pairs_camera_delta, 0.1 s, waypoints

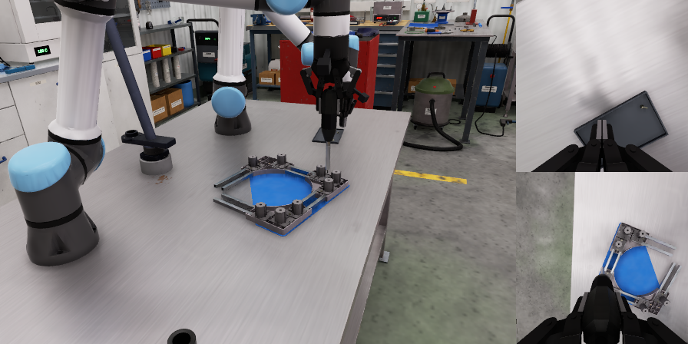R 165 -158 885, 6 90 43, -94 -9 32, 34. L 316 -193 1435, 3 91 42, -76 30 -58, 0. Camera 1283, -4 -90 -43

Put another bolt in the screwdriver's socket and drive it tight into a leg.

R: position x=-89 y=+39 z=-26 rotation rx=+0.2 ry=+8.4 rz=+4.3 grip=-9 | L: position x=+0 y=+4 z=+5 rotation rx=+0.4 ry=+0.5 rz=-0.3
